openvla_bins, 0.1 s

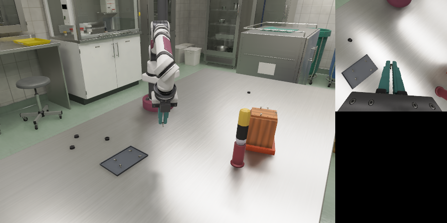R -18 32 859, -6 62 78, 99 -5 11, 6. Camera 530, 0 -90 -43

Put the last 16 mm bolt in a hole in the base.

139 121 130 136 105 119 0
